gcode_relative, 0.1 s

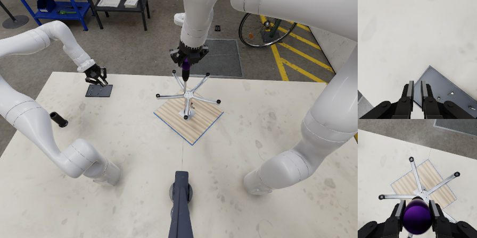R 419 3 1133, 34 11 -93, 27 -96 -2, 36. L 548 471 851, -7 -31 -95, -62 75 -21, 11. Camera -93 4 1570, 51 3 -86, 6 -100 0

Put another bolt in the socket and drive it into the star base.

T1 G91 G1 X-0.7 Y-1.4 Z-0.3 A0.0 B0.0 C0.0 S26.8
T2 G91 G1 X6.3 Y12.9 Z-10.4 A3.7 B-1.0 C-2.2 S14.1
